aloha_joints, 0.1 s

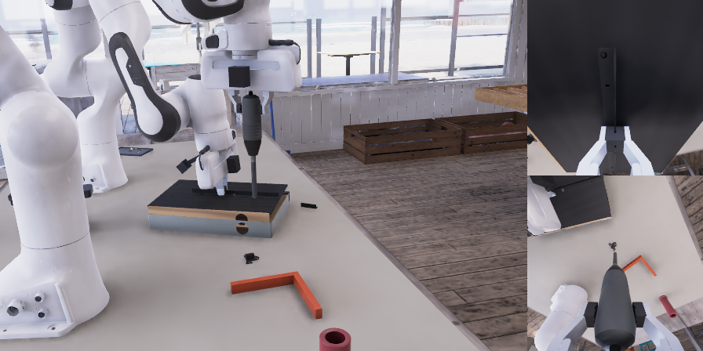R joints 17 -29 -3 149 -2 60 -36, 430 -270 322, 0 0 -100, 78 -63 0, 38. L joints 91 26 -35 136 32 21 1, 390 -32 78, 10 -3 -99, 45 89 2, 0. Camera 260 -1189 486, 19 93 -31, 98 -21 -4
[1.583, 0.453, -0.619, 2.377, 0.566, 0.358, 0.026, 0.00, 0.299, -0.507, -0.059, 2.601, -0.032, 1.049, -0.628, 0.47]

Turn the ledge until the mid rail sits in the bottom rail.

[1.576, 0.455, -0.613, 2.375, 0.570, 0.360, 0.021, 0.00, 0.299, -0.509, -0.058, 2.599, -0.033, 1.052, -0.627, 0.00]
